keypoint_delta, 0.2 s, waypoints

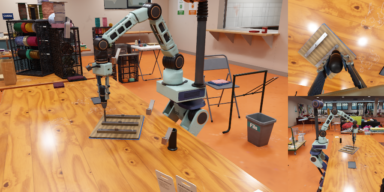R -231 432 1343, -1 100 0, -82 -1 58, 35. Base. Camera 620, -1 31 95, 100 2 0

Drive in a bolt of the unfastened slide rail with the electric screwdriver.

R499484500492500505508500494 B500500500
